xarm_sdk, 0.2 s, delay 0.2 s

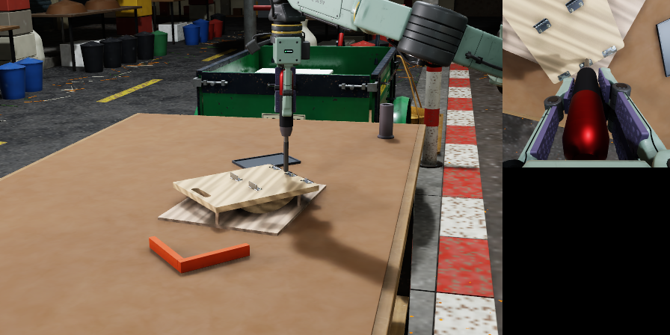R 716 94 195, 1 0 -100, 31 -95 0, 29. Base. Camera 386 1511 483, 27 -92 -28, -96 -27 -2
arm.set_servo_cartesian([716.3, 94.4, 194.8, 179.9, -0.9, 17.9])
arm.set_gripper_position(207)
base.move(0.0, 0.0, 0.0)

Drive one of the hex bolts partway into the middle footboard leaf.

arm.set_servo_cartesian([716.0, 93.5, 200.8, 179.9, -0.9, 17.9])
arm.set_gripper_position(106)
